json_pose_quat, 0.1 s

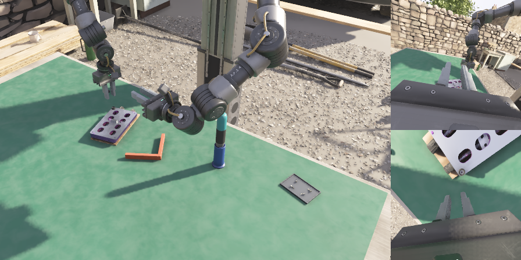R 410 -202 69, 0 0 -100, 100 -4 0, 24. L 560 159 304, -4 -100 0, -100 4 1, 24. Base. Camera 1195 887 926, -61 -48 -63, -63 78 2
{"right": {"position": [0.410, -0.202, 0.069], "rotation": [0.001, 0.721, 0.693, -0.001], "gripper": 0.024}, "left": {"position": [0.560, 0.159, 0.304], "rotation": [0.512, 0.490, -0.508, 0.489], "gripper": 0.024}, "base": [0.000, 0.000, 0.000]}

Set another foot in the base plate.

{"right": {"position": [0.397, -0.227, 0.069], "rotation": [0.001, 0.739, 0.674, -0.002]}, "left": {"position": [0.567, 0.124, 0.305], "rotation": [0.525, 0.477, -0.525, 0.471]}, "base": [-0.009, 0.000, -0.093]}
